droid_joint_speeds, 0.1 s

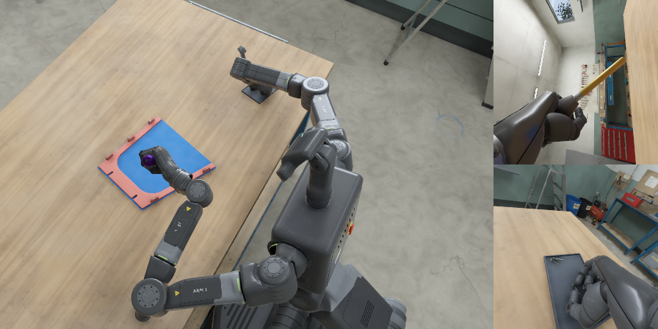R joints 78 61 -80 59 53 -102 147, 458 -645 -4, 11 -21 -97, -82 -57 3, 4, tips 19 33 104, 19 60 106, 6 44 72, -10 40 64, -21 39 58. L joints 80 34 -64 128 0 -80 16, 564 86 296, 87 33 -36, -48 73 -49, 0, tips 36 -63 103, 20 -35 71, 5 -34 71, -9 -30 67, -21 -29 65. Torso joints 192. Base. Camera 4 878 1631, 17 -57 -80, -89 -43 12

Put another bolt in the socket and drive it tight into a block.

[0.00, 0.00, 0.00, 0.00, 0.00, 0.00, 0.00, 1.00, -0.003, 0.009, -0.002, 0.000, 0.000, 0.000, 0.000, 0.000, -0.018, 0.000, 0.000, -0.017, 0.005, 0.005, -0.013, 0.00, 0.00, 0.00, 0.00, 0.00, 0.00, 0.00, 1.00, 0.000, 0.000, 0.000, 0.000, 0.000, 0.000, 0.000, 0.000, 0.000, 0.000, 0.000, 0.000, 0.000, 0.000, 0.000, 0.000, 0.000, 0.000, 0.00]
